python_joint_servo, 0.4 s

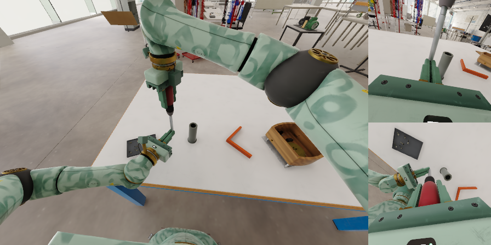R joints 109 -9 -81 61 138 -126 55, 505 93 1036, 0 0 -100, 87 -50 0, 35. L joints 45 47 -82 122 -35 -59 -67, 496 95 871, 90 -42 -8, -42 -91 0, 3. Torso joints 266. Base. Head 6 48. Camera 176 8 1299, 67 6 -74, 10 -100 0
right.servo_j([1.899, -0.155, -1.417, 1.072, 2.404, -2.191, 0.962])
right.gripper.move(0.035)
left.servo_j([0.781, 0.822, -1.434, 2.127, -0.608, -1.038, -1.170])
left.gripper.move(0.003)
torso.move(0.266)
base.move(0.000, 0.000, 0.000)
head.move(0.096, 0.833)

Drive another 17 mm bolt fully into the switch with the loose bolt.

right.servo_j([1.909, -0.158, -1.417, 1.063, 2.419, -2.198, 0.965])
right.gripper.move(0.024)
left.servo_j([0.779, 0.819, -1.431, 2.124, -0.622, -1.038, -1.159])
left.gripper.move(0.016)
